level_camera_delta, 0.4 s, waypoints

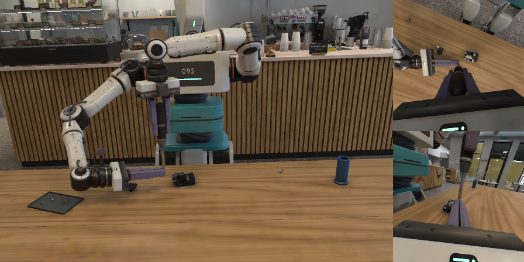R -136 483 985, 94 10 32, 32 0 -95, 2. L -127 335 987, -1 100 1, 88 0 48, 31. Base. Camera 552, -1 33 95, 100 4 0

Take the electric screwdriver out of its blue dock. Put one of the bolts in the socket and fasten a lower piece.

R500499500500500499499 L502493499499500499490 B500500500
